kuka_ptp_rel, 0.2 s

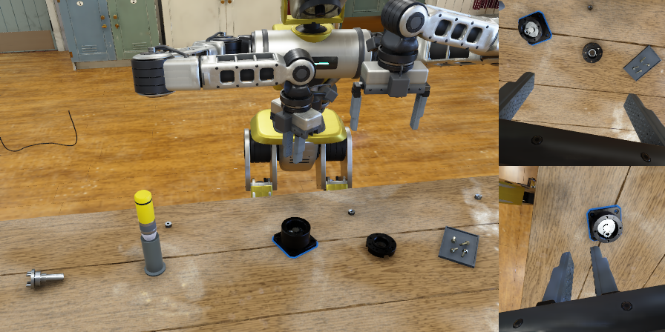R joints 103 30 -88 122 -75 92 -34, 315 -68 974, 0 -1 -100, 81 59 -1, 22. L joints 114 31 -82 99 -66 106 -107, 391 100 1093, 0 0 -100, 0 100 0, 110. Torso joints 354. Base. Camera 1177 -194 1535, -82 3 -57, 3 100 0

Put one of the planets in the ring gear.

R: PTP_REL {A1 -2.13, A2 -7.27, A3 -3.88, A4 -1.12, A5 -4.29, A6 -4.49, A7 22.00}
